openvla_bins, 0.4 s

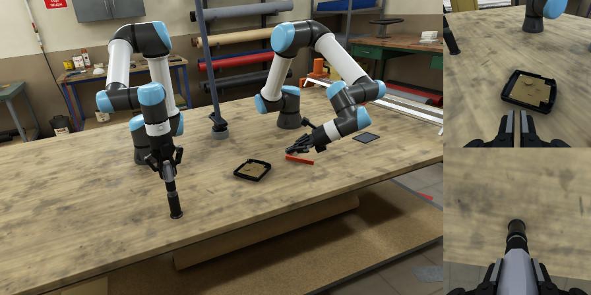R -185 83 979, 10 89 44, 87 -29 39, 32. L 279 7 1138, -79 41 46, 26 -46 85, 6. Camera 684, -9 -89 -45

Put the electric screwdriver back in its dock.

128 129 128 129 128 128 149 128 128 128 128 128 128 24
